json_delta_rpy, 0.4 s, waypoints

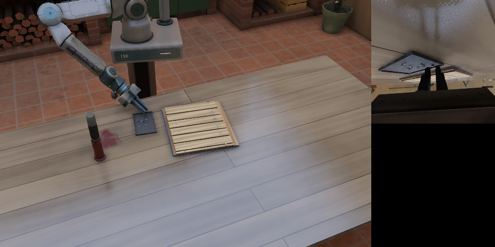R 395 10 30, 39 66 -64, -87 50 0, 10. Base. Camera 1711 56 1097, -74 8 -66, 12 99 0

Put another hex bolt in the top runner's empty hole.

{"arm": {"position": {"x": 6.8, "y": 8.1, "z": -5.2}, "rotation": {"roll": 0.0, "pitch": 0.0, "yaw": 4.2}}}
